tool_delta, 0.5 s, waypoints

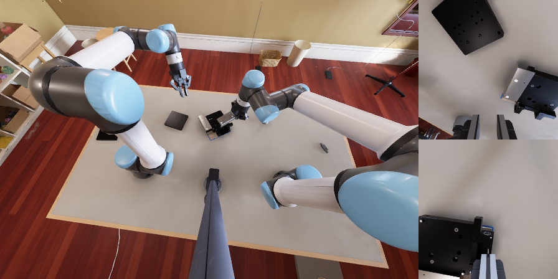R 158 658 451, -3 100 9, 55 10 -83, 0. L -144 604 576, 17 86 -49, 77 19 61, 18. Camera 842, 0 91 42, 100 0 0

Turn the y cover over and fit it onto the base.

R499516578490498514499 L527447524495538559500
